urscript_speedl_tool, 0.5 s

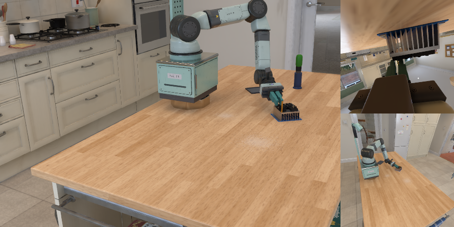R 452 568 1676, 10 25 -96, 99 0 11, 10. Camera 642, -1 34 94, 100 4 0

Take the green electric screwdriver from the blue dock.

speedl(in_tool([-0.133, 0.044, -0.106, 0.26, 0.32, 0.08]), a=5)
rq_move(92)
